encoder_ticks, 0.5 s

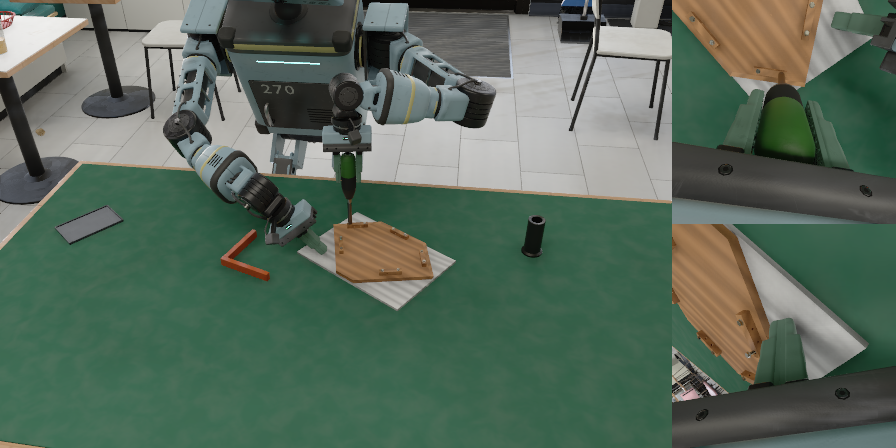R joints 97 -1 -78 57 94 -59 38, 555 152 781, -9 64 -76, 11 -76 -65, 0. L joints 110 47 -71 121 -96 103 79, 457 205 925, 11 2 -99, 15 -99 0, 36. Torso joints 364. Base. Camera 1769 449 1752, -79 -17 -59, -18 98 -4
3148,2040,1162,2695,3120,1376,2483,0,3299,2588,1239,3421,956,3217,2950,36,364,0,0,2048

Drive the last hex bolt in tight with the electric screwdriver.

3145,2036,1159,2687,3119,1375,2480,0,3344,2589,1216,3415,986,3214,2952,23,364,0,0,2048
